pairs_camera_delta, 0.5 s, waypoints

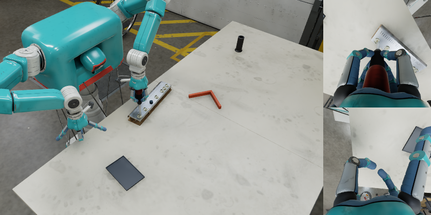R -330 117 1240, 0 71 70, 26 68 -69, 10, tips 0 -12 111, 97 0 108, 0 12 111, -93 0 111. L -102 -44 1383, -1 74 67, -78 -42 46, 22, tips 0 19 121, 18 0 122, 0 -17 121, -18 0 121. Base. Camera 1091, 0 -71 -70

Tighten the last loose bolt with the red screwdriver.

R: position x=+0 y=+0 z=+0 thumb thumb_x=+0 thumb_y=+0 thumb_z=+0 index index_x=+0 index_y=+0 index_z=+0 middle middle_x=+0 middle_y=+0 middle_z=+0 ring ring_x=-3 ring_y=+0 ring_z=-3 | L: position x=+0 y=+2 z=+3 rotation rx=+0.2 ry=+0.1 rz=+0.1 grip=-15 thumb thumb_x=-1 thumb_y=-21 thumb_z=-13 index index_x=-31 index_y=+3 index_z=-22 middle middle_x=-4 middle_y=+30 middle_z=-21 ring ring_x=+33 ring_y=+3 ring_z=-24 | base forward=+0 left=+0 turn_left=+0.0
